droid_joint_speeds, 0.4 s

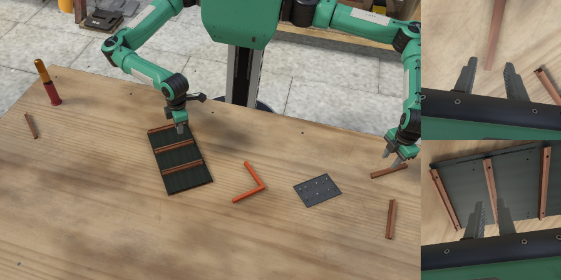R joints 73 26 -72 92 -105 100 -65, 613 -92 121, 0 0 -100, 79 61 0, 18. L joints 85 83 -95 82 91 -80 -56, 503 674 87, 0 0 -100, 81 59 0, 39. Torso joints 568. Base. Camera 1424 278 1122, -61 -19 -77, -30 95 0

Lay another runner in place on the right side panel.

[0.00, 0.00, 0.00, 0.00, 0.00, 0.00, 0.00, 0.84, -0.11, -0.03, -0.03, -0.05, 0.02, 0.14, -0.02, 0.69, 0.000, 0.000, 0.000, 0.000]
